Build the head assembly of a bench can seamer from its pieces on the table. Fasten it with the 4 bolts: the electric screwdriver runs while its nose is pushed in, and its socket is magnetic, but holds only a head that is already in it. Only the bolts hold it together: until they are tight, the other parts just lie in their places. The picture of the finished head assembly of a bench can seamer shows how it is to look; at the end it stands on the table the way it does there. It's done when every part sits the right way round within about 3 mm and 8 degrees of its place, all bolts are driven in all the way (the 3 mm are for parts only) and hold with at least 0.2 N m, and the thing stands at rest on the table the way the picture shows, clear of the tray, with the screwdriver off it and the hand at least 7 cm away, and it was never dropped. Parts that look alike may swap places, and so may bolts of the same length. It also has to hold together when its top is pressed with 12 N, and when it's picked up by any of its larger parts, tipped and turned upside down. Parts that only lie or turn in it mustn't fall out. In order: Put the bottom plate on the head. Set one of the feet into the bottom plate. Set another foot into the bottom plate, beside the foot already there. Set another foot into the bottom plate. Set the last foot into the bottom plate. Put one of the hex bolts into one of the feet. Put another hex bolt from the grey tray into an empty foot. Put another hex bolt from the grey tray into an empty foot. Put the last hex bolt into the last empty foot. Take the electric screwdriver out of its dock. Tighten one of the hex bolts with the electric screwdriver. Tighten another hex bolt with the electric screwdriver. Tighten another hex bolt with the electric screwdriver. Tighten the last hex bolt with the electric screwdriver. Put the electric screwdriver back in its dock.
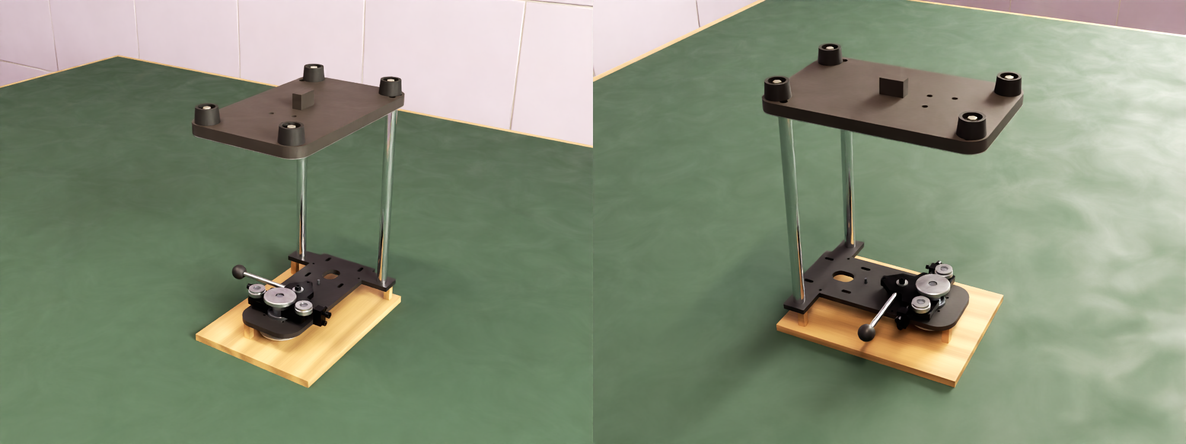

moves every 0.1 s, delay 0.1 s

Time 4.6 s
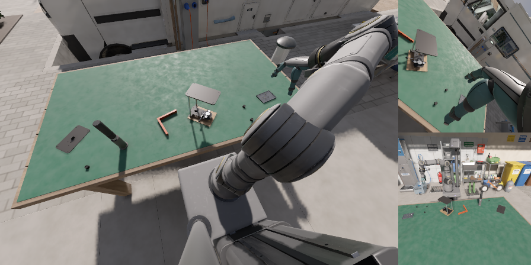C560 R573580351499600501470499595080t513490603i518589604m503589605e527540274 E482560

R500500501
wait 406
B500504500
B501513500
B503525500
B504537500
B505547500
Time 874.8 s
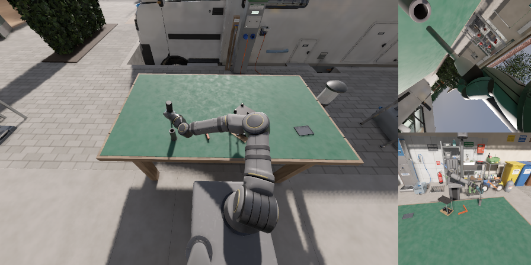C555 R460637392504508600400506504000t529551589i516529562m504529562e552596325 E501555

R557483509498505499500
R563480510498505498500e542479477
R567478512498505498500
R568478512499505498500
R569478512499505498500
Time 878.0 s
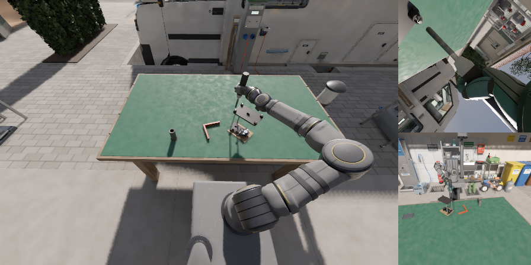C555 R558610410530512595405515528000t529551588i516528562m505527561e593581286 E501555

hold
hold
Rm500509482
hold
hold
hold
hold
hold
Rm500509483
hold
hold
hold
hold
hold
hold
hold
Rt498511493
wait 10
Rm499509483
hold
Ri501510483
Rm500509483
hold
hold
Rt499511493
hold
hold
hold
Rt500511493m501509483
hold
hold
hold
hold
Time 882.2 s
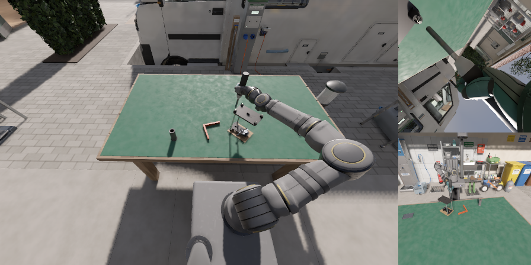C555 R558610410530512595405515528000t530551587i516529562m505528561e593581286 E501555

Ri502510482
hold
Rm500509483
hold
hold
hold
hold
hold
hold
hold
hold
Ri501510482
Rm499509483
Rt498511494
hold
hold
Rm500509483
hold
hold
hold
hold
Rt499512492m501509483
hold
Ri502510482
hold
hold
hold
Rt499511493
hold
Rm500509483
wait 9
Rm499509483
hold
Ri501510482
hold
Rm500509483
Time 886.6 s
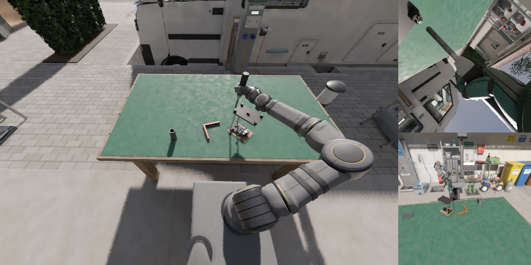C555 R558610410530512595405515528000t529551588i516529562m504528561e593581286 E501555

hold
hold
hold
hold
hold
Rm501509483
Ri502510482
hold
hold
hold
hold
hold
Rm500509483
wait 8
Rm499509483
Ri501510482
hold
R501500499
Rm500509483
R502502499
R502503500
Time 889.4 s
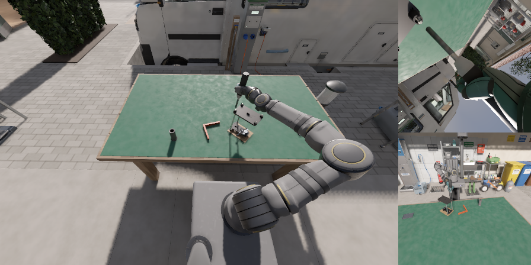C555 R558610410530512595405515528000t529551588i516529562m504528561e593581286 E501555

R502505500
R502505500
R502505500m501509483
R501503499i502510482
hold
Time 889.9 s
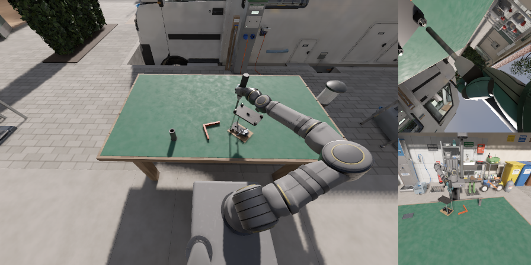C555 R559612409530512595405515528000t529551588i516529562m504528561e594582286 E501555

hold
hold
Rt499511493
hold
Rm500509483
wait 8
Ri501510482m499509483
hold
hold
hold
Rm500509483
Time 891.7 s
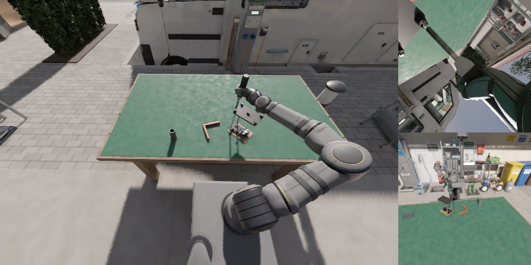C555 R559613409530512595405515528000t530551588i516529562m504528561e594583286 E501555

R500500500
hold
R500501500
R500501500
R500502500
Ri502510482m501509483
R500502500
hold
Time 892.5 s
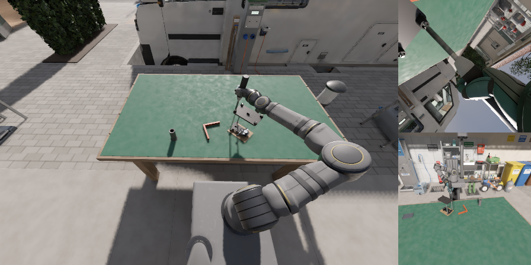C555 R559613409530512595405515528000t530551588i516529562m504528561e595583286 E501555

R500501500
R500501500
hold
hold
Rm500509483
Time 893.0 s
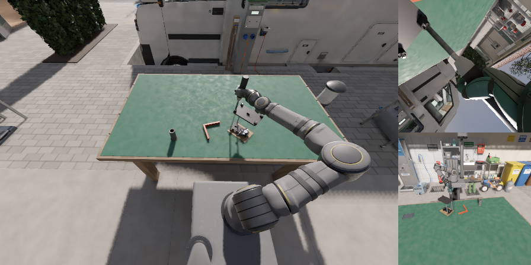C555 R559614409530512595405515528000t530551588i516529562m505528561e595584286 E501555

hold
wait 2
Re497495500
hold
hold
Ri501510482
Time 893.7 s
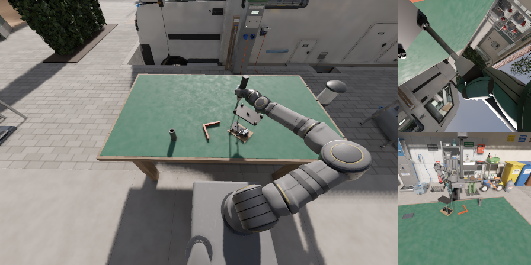C555 R559614409530512595405515528000t530551588i516529562m505528561e594582286 E501555

R500501500
R500502500
R500503500
Rm500509483
R500503500
R500503500
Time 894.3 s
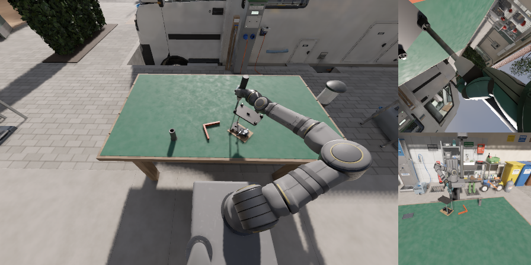C555 R559614409530513595405515528000t530551588i516529562m505528561e594582287 E501555

hold
hold
R500503500i502510482
hold
hold
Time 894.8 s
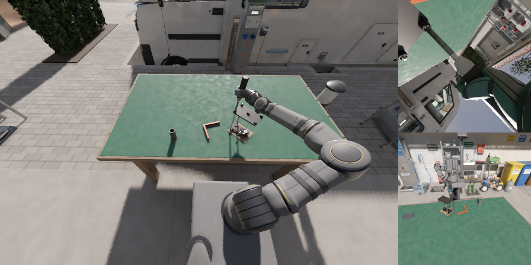C555 R559615409530513595405515528000t530551588i516529562m504528561e594582287 E501555

R500503501
hold
hold
hold
R500503500
hold
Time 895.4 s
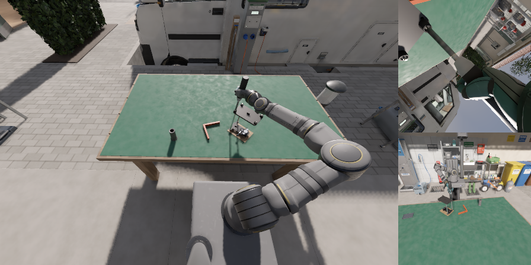C555 R559615410530513595405515528000t530551588i516529562m504528561e594582287 E501555

R500503500
hold
hold
R500503501
Rt498511493
